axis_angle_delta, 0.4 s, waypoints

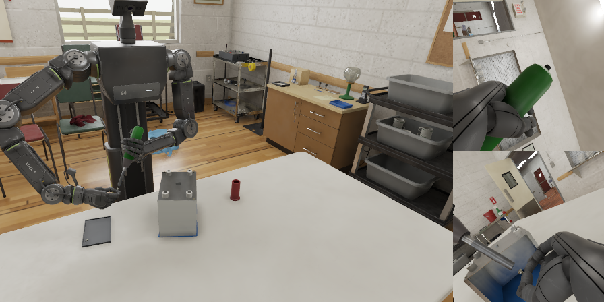R 388 -181 165, -33 91 -26, 94 34 0, 0, tips 15 34 90, 16 45 91, 5 38 53, -9 36 47, -18 35 43. L 367 -135 351, 37 -72 59, -82 -55 -15, 0, tips 13 -45 102, 17 -64 105, 4 -38 104, -10 -50 102, -23 -51 91. Base. Camera 1340 -369 791, -74 51 -44, 54 84 5

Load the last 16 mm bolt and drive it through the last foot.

right position: 0.0 0.0 0.1; rotation: -0.79 -0.56 0.23 0.2; thumb: 0.1 0.5 -0.3; index: 0.0 -0.4 -0.2; middle: 0.0 0.0 0.0; ring: 0.0 0.0 0.0; little: 0.1 0.0 0.1
left position: 0.1 -0.1 -0.2; rotation: 0.87 0.50 0.03 0.7; thumb: -0.1 -2.5 -1.5; index: 0.0 0.7 0.0; middle: 0.1 1.2 -0.6; ring: 0.0 0.0 0.0; little: 0.0 0.0 0.0
base: 0.0 0.0 0.0
